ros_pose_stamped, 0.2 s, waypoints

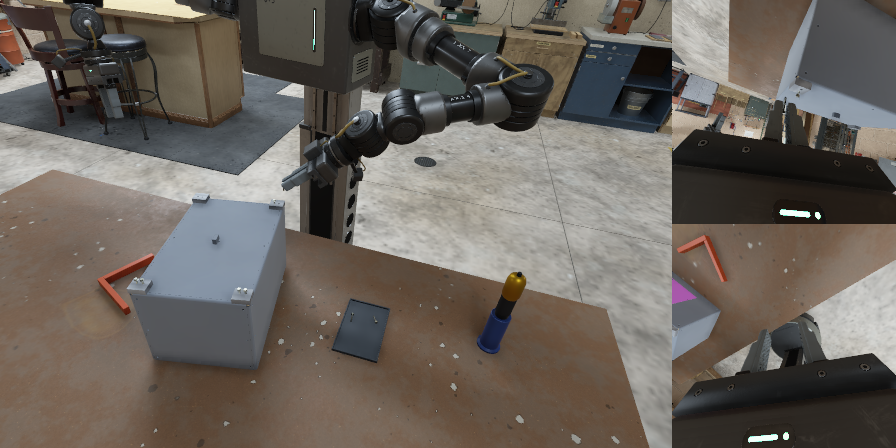R 469 -333 284, 11 21 -97, -19 -96 -23, 39. L 445 212 240, 36 -71 -61, 86 51 -8, 6. Base. Camera 1058 660 678, -72 -38 -58, -50 87 5
right_pose: {position: {x: 0.4694, y: -0.3326, z: 0.2842}, orientation: {x: -0.988, y: 0.102, z: -0.043, w: 0.110}}
right_gripper: {position: 0.0394}
left_pose: {position: {x: 0.4447, y: 0.2116, z: 0.2400}, orientation: {x: 0.429, y: 0.789, z: -0.250, w: 0.362}}
left_gripper: {position: 0.0061}
base: {forward: 0.0000, left: 0.0000, turn_left: 0.000}

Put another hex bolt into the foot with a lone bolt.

right_pose: {position: {x: 0.4692, y: -0.3325, z: 0.2839}, orientation: {x: -0.988, y: 0.102, z: -0.042, w: 0.110}}
left_pose: {position: {x: 0.4426, y: 0.2041, z: 0.2321}, orientation: {x: 0.474, y: 0.756, z: -0.238, w: 0.384}}
left_gripper: {position: 0.0001}
base: {forward: -0.0001, left: 0.0000, turn_left: 0.000}
